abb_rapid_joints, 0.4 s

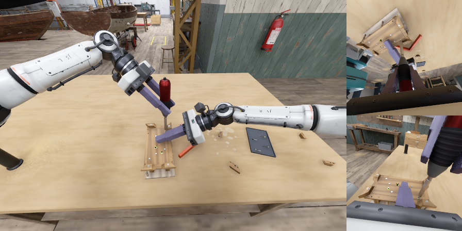R joints 84 39 -107 98 -28 31 -83, 446 41 847, -4 89 -46, 100 5 1, 0. L joints 90 28 -80 74 -52 80 115, 492 2 970, -25 -67 -70, 94 -34 0, 36. Torso joints 273. Base. Camera 152 -3 1248, 73 -2 -68, -3 -100 0
T_ROB_R: MoveAbsJ [84.4,39.3,-106.7,97.5,-28.2,30.8,-82.7], vmax, fine, tool0;
T_ROB_R: g_MoveTo 0.0;
T_ROB_L: MoveAbsJ [89.9,28.3,-79.7,73.6,-51.8,79.6,115.2], vmax, fine, tool0;
T_ROB_L: g_MoveTo 36.0;
Set_torso [273.5];
Set_base [0.0,0.0,0.0];

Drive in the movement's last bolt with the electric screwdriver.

T_ROB_R: MoveAbsJ [84.5,38.9,-107.4,97.3,-28.6,30.7,-82.4], vmax, fine, tool0;
T_ROB_L: MoveAbsJ [89.6,28.1,-79.8,73.3,-51.8,79.5,114.9], vmax, fine, tool0;
T_ROB_L: g_MoveTo 1.3;
